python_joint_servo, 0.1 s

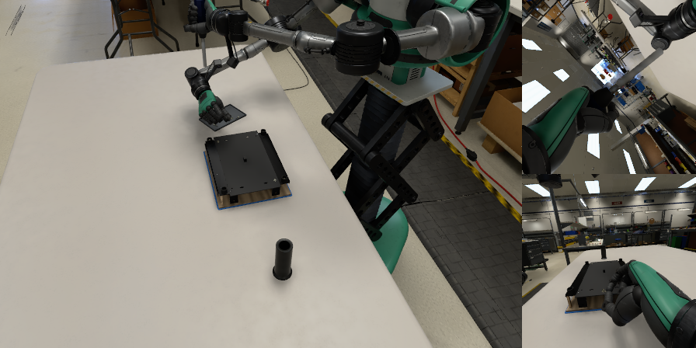R joints 34 30 -22 45 113 -93 -65, 449 -209 78, -43 67 -61, 56 72 41, 0, tips 18 39 106, 20 52 108, 7 45 63, -10 42 56, -22 42 51. L joints 93 -2 -97 69 -5 4 3, 538 -320 387, 79 -62 -6, 62 78 13, 0, tips 35 -64 102, 20 -38 67, 5 -37 67, -9 -33 63, -22 -32 60. Torso joints 310. Base. Camera 865 750 819, -36 -64 -68, -88 48 1
right.servo_j([0.602, 0.526, -0.380, 0.780, 1.969, -1.627, -1.126])
right.gripper.move(0.000)
right.move_thumb(0.018, 0.039, 0.106)
right.move_index(0.020, 0.052, 0.108)
right.move_middle(0.007, 0.045, 0.063)
right.move_ring(-0.010, 0.042, 0.056)
right.move_little(-0.022, 0.042, 0.051)
left.servo_j([1.622, -0.043, -1.693, 1.206, -0.093, 0.061, 0.059])
left.gripper.move(0.000)
left.move_thumb(0.035, -0.064, 0.102)
left.move_index(0.020, -0.038, 0.067)
left.move_middle(0.005, -0.037, 0.067)
left.move_ring(-0.009, -0.033, 0.063)
left.move_little(-0.022, -0.032, 0.060)
torso.move(0.310)
base.move(0.000, 0.000, 0.000)

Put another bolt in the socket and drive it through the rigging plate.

right.servo_j([0.544, 0.515, -0.315, 0.822, 2.044, -1.581, -1.022])
right.move_thumb(0.019, 0.044, 0.104)
right.move_index(0.020, 0.047, 0.105)
right.move_little(-0.021, 0.041, 0.052)
left.servo_j([1.630, -0.042, -1.699, 1.208, -0.088, 0.061, 0.066])
left.move_thumb(0.035, -0.065, 0.102)
left.move_index(0.020, -0.045, 0.058)
left.move_middle(0.005, -0.046, 0.058)
left.move_ring(-0.011, -0.043, 0.053)
left.move_little(-0.022, -0.041, 0.047)
